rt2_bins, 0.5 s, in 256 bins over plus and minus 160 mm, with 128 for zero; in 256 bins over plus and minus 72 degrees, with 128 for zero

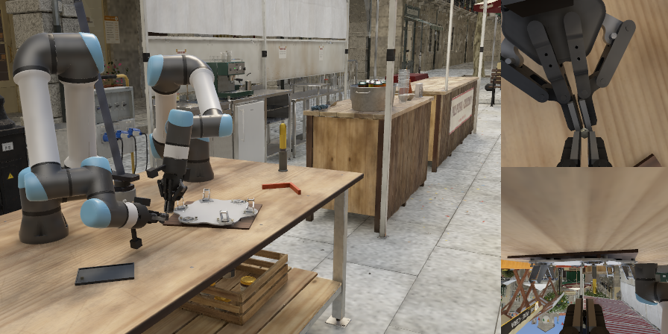R 429 -270 78, 0 95 -32, -100 0 1, 3. L 432 -235 107, -6 -22 -97, -97 24 0, 6. Camera 1423 -1412 576, -49 84 -23, 86 50 -2

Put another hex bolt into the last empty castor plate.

0 128 128 128 128 128 128 202 128 128 128 128 128 128 255
